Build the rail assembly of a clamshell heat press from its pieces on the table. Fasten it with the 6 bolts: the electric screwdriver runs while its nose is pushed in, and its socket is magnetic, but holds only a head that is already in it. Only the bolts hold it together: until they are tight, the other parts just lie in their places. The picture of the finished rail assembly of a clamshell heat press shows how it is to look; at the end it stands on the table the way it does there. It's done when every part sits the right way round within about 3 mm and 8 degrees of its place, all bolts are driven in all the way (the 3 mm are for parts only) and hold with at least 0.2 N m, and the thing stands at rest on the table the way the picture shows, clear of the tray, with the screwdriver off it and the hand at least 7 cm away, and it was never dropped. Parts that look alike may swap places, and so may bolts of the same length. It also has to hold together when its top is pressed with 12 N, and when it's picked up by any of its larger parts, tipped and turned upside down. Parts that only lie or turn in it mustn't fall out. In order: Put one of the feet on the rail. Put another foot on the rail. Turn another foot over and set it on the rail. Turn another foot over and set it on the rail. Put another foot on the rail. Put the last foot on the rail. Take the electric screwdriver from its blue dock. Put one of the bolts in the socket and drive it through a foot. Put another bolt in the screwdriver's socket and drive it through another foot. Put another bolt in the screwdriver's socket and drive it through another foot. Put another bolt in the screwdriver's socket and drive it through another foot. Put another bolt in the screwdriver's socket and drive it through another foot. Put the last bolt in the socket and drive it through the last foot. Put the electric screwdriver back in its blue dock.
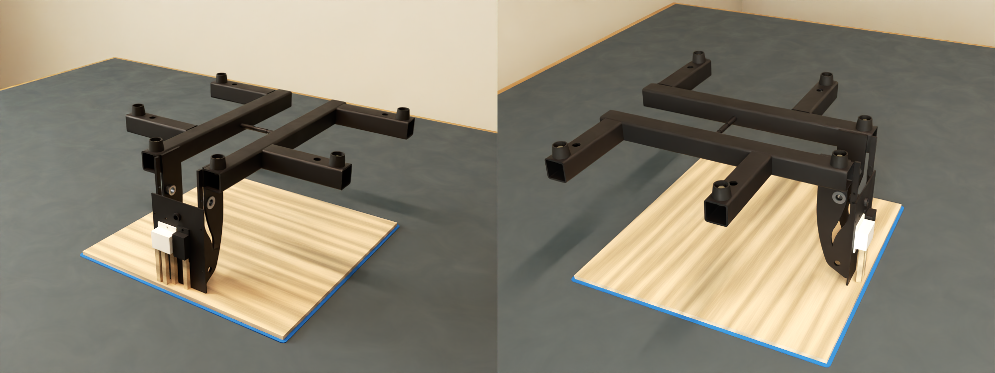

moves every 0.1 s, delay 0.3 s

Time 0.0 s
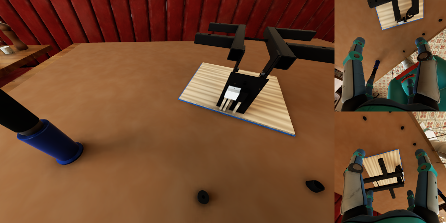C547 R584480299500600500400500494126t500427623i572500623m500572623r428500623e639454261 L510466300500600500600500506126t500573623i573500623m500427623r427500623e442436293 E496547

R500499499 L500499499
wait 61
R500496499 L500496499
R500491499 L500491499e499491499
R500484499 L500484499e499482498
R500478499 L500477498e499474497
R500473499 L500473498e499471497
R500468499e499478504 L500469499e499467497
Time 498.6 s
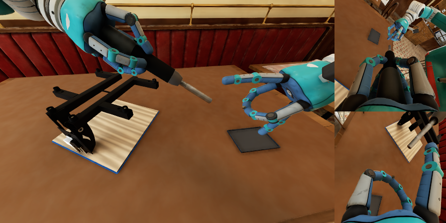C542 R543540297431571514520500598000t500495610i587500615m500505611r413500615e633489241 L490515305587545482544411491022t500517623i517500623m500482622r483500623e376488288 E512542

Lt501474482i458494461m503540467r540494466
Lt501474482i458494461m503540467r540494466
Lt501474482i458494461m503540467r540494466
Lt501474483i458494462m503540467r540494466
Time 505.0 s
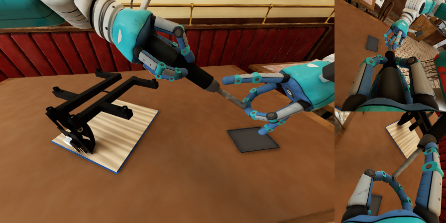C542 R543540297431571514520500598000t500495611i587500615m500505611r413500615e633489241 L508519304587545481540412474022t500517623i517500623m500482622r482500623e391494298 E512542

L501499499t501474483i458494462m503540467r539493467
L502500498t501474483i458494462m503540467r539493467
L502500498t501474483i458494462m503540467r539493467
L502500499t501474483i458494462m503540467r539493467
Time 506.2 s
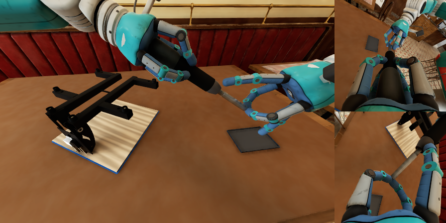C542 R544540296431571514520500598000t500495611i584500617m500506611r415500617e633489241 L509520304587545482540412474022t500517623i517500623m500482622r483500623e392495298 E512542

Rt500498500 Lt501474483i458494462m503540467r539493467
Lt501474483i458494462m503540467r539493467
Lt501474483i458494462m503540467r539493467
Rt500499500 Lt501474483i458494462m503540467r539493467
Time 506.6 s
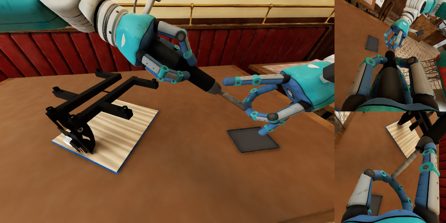C542 R544540296431571514520500598000t500494610i586500617m500507610r413500616e633489241 L509520304587545481540412474022t500517623i517500623m500482622r482500623e392495298 E512542

Rt500493500i501500499m500506500r499500499 Lt501474483i458494462m503540467r539493467
Rt500492501i505500496m500507501r495500496 Lt501474483i458494462m503540467r539493467
Rt500492501i508500494m500508501r493500495 Lt501474483i458494462m503540467r539493467
Rt500498500i508500494m500506501r493500495 Lt501474483i458494462m503540467r539493467
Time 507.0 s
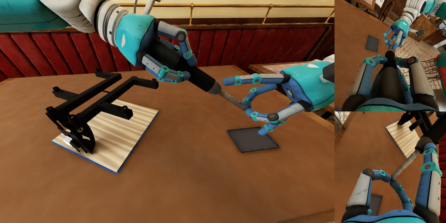C542 R543540296431571514520500598004t500492610i586500616m500509610r413500616e633489241 L509520304587545481540412475022t500517623i517500623m500482622r482500623e392495298 E512542

Rm500505501r495500496 Lt501474483i458494463m503540467r539493467
Ri503500497m500502501 Lt501474483i458494463m503540467r539493467
Rt500501500m500498500r498500498 Lt501474483i458494462m503540467r539493467
R500499499m500497500 Lt501474483i458494462m503540467r539493467
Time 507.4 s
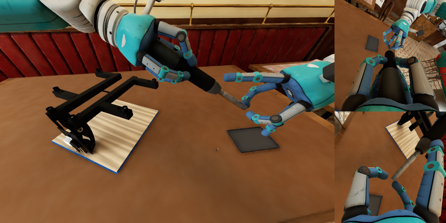C542 R543540297431571514520500598018t500485611i594500610m500516611r406500610e633489241 L510520304587545481540412475022t500517623i517500623m500482622r482500623e392495298 E512542

Lt501474483i458494462m503540467r539493467
Lt501474483i458494462m503540467r539493467
Rm500499500 Lt501474483i458494462m503540467r539493467
Lt501474483i458494462m503540467r539493467
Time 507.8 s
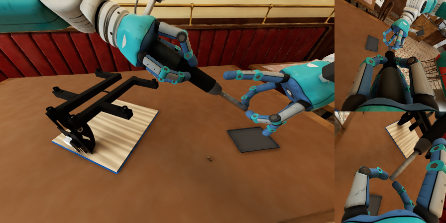C542 R543540297431571514520500598015t500486611i596500609m500515611r404500608e633489241 L510520304587545481540412475022t500517623i517500623m500482622r482500623e392495298 E512542

Lt501474483i458494462m503540467r539493467
Lt501474483i458494462m503540467r539493467
Lt501474483i458494462m503540467r539493467
Lt501474483i458494462m503540467r539493467
Lt501474483i458494462m503540467r539493467
Lt501474483i458494462m503540467r539493467
Lt501474483i458494462m503540467r539493467
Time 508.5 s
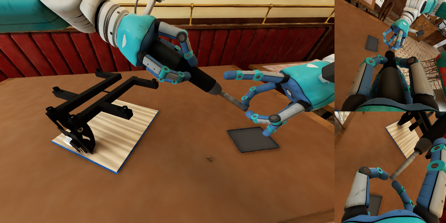C542 R543540297431571514520500598014t500486611i596500609m500514611r404500608e633489241 L510520304587545481540412475022t500517623i517500623m500482622r482500623e392495298 E512542

Lt501474483i458494462m503540467r539493467
Lt501474483i458494462m503540467r539493467
Lt501474483i458494462m503540467r539493467
Lt501474482i458494462m503540466r539493466
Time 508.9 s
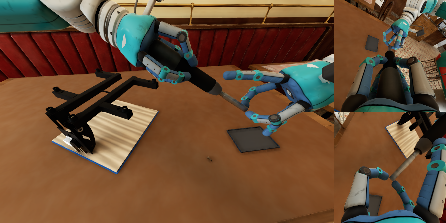C542 R543540297431571514520500598014t500486611i596500609m500514611r404500608e633489241 L510520304587545481540412475022t500517623i517500623m500482622r482500623e392495298 E512542

Lt501474482i458494462m503540466r539493466
Lt501474483i458494462m503540467r539493467
Lt501474483i458494463m503540467r539493467
Lt501474483i458494462m503540467r539493467
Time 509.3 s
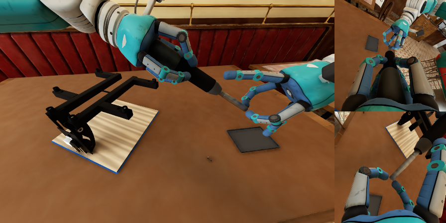C542 R543540297431571514520500598014t500486611i596500609m500514611r404500608e633489241 L510520304587545481540412475022t500517623i517500623m500482622r482500623e392495298 E512542

Lt501474483i458494462m503540467r539493467
Lt501474483i458494462m503540467r539493467
Lt501474482i458494462m503540466r539493466
Lt501474482i458494462m503540466r539493466
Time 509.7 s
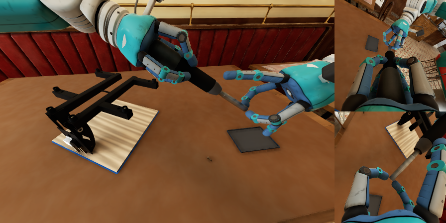C542 R543540297431571514520500598014t500486611i596500609m500514611r404500608e633489241 L510520304587545481540412475022t500517623i517500623m500482622r482500623e392495298 E512542

Lt501474483i458494463m503540467r539493467
Lt501474483i458494463m503540467r539493467
Lt501474483i458494462m503540467r539493467
Lt501474483i458494462m503540467r539493467
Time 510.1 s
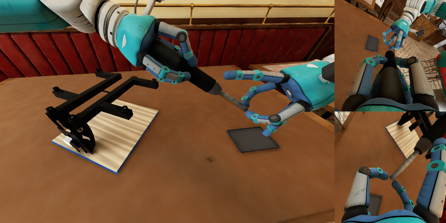C542 R543540297431571514520500598014t500486611i596500609m500514611r404500608e633489241 L510520304587545481540412475022t500517622i517500623m500482622r482500623e392495298 E512542

Lt501474483i458494462m503540467r539493467
Lt501474482i458494462m503540466r539493466
Lt501474482i458494462m503540466r539493466
Lt501474483i458494463m503540467r539493467
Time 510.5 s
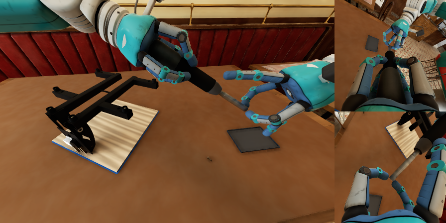C542 R543540297431571514520500598014t500486611i596500609m500514611r404500608e633489241 L510520304587545481540412475022t500517623i517500623m500482622r482500623e392495298 E512542

Lt501474483i458494463m503540467r539493467
Lt501474483i458494462m503540467r539493467
Lt501474483i458494462m503540467r539493467
Lt501474482i458494462m503540466r539493467
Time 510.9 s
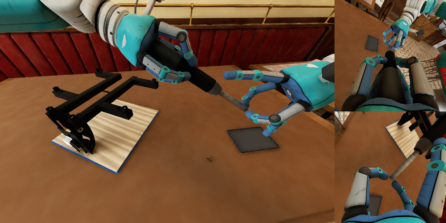C542 R543540297431571514520500598014t500486611i596500609m500514611r404500608e633489241 L510520304587545481540412475022t500517623i517500623m500482622r482500623e392495298 E512542

Lt501474482i458494462m503540466r539493466
Lt501474483i458494463m503540467r539493467
Lt501474483i458494463m503540467r539493467
Lt501474483i458494462m503540467r539493467
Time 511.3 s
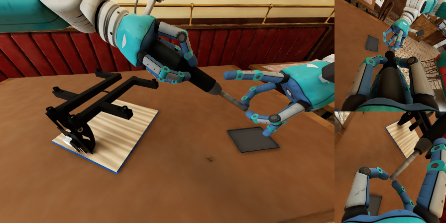C542 R543540297431571514520500598014t500486611i596500609m500514611r404500608e633489241 L510520304587545481540412475022t500517623i517500623m500482622r482500623e392495298 E512542

Lt501474482i458494462m503540466r539493467
Lt501474482i458494462m503540466r539493467
Lt501474483i458494463m503540467r539493467
Lt501474483i458494463m503540467r539493467
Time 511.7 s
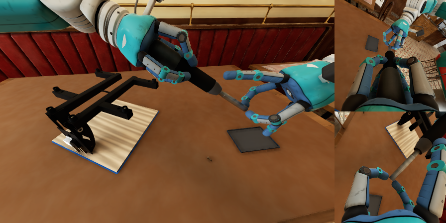C542 R543540297431571514520500598014t500486611i596500609m500514611r404500608e633489241 L510520304587545481540412475022t500517623i517500623m500482622r482500623e392495298 E512542

Lt501474482i458494462m503540466r539493467
Lt501474482i458494462m503540466r539493467
Lt501474482i458494462m503540466r539493467
Lt501474483i458494463m503540467r539493467
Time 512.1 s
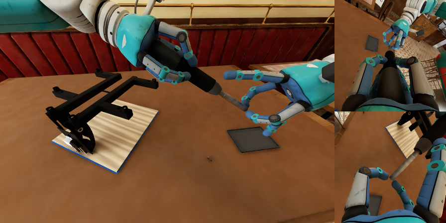C542 R543540297431571514520500598014t500486611i596500609m500514611r404500608e633489241 L510520304587545481540412475022t500517623i517500623m500482622r482500623e392495298 E512542

Lt501474483i458494463m503540467r539493467
Lt501474482i458494462m503540466r539493467
Lt501474482i458494462m503540466r539493467
Lt501474482i458494462m503540466r539493467
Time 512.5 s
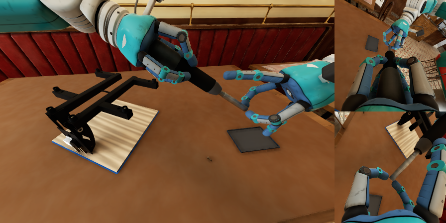C542 R543540297431571514520500598014t500486611i596500609m500514611r404500608e633489241 L510520304587545481540412475022t500517623i517500623m500482622r482500623e392495298 E512542

Lt501474483i458494463m503540467r539493467
Lt501474483i458494463m503540467r539493467
Lt501474482i458494462m503540466r539493467
Lt501474482i458494462m503540466r539493467
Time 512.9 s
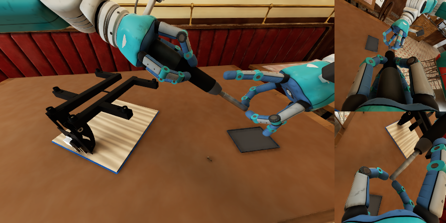C542 R543540297431571514520500598014t500486611i596500609m500514611r404500608e633489241 L510520304587545481540412475022t500517622i517500623m500482622r482500623e392495298 E512542

Lt501474482i458494462m503540466r539493467
Lt501474483i458494463m503540467r539493467
Lt501474483i458494463m503540467r539493467
Lt501474482i458494462m503540466r539493467
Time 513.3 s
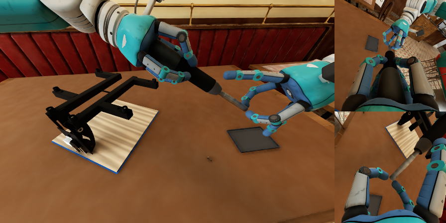C542 R543540297431571514520500598014t500486611i596500609m500514611r404500608e633489241 L510520304587545481540412475022t500517622i517500623m500482622r482500623e392495298 E512542

Lt501474482i458494462m503540466r539493467
Lt501474482i458494462m503540466r539493467
Lt501474483i458494463m503540467r539493467
Lt501474483i458494463m503540467r539493467
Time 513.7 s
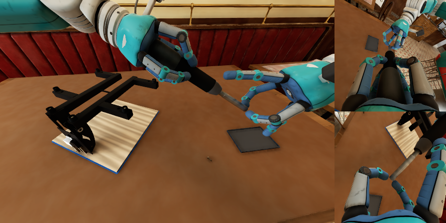C542 R543540297431571514520500598014t500486611i596500609m500514611r404500608e633489241 L510520304587545481540412475022t500517623i517500623m500482622r482500623e392495298 E512542

Lt501474482i458494462m503540466r539493467
Lt501474483i458494462m503540466r539493467
Lt501474482i458494462m503540466r539493467
Lt501474483i458494463m503540467r539493467
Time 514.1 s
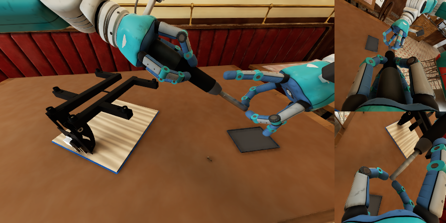C542 R543540297431571514520500598014t500486611i596500609m500514611r404500608e633489241 L510520304587545481540412475022t500517623i517500623m500482622r482500623e392495298 E512542

Lt501474483i458494463m503540467r539493467
Lt501474482i458494462m503540466r539493467
Lt501474482i458494462m503540466r539493467
Lt501474482i458494462m503540466r539493467
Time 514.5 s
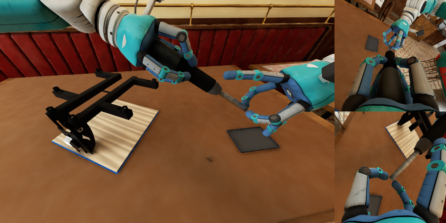C542 R543540297431571514520500598014t500486611i596500609m500514611r404500608e633489241 L510520304587545481540412475022t500517623i517500623m500482622r482500623e392495298 E512542

Lt501474483i458494463m503540467r539493467
Lt501474483i458494463m503540467r539493467
Lt501474482i458494462m503540466r539493467
Lt501474482i458494462m503540466r539493467
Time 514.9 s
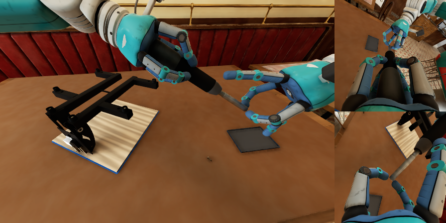C542 R543540297431571514520500598014t500486611i596500609m500514611r404500608e633489241 L510520304587545481540412475022t500517622i517500623m500482622r482500623e392495298 E512542

Lt501474482i458494462m503540466r539493467
Lt501474482i458494462m503540466r539493467
Lt501474482i458494462m503540466r539493467
Lt501474482i458494462m503540466r539493467
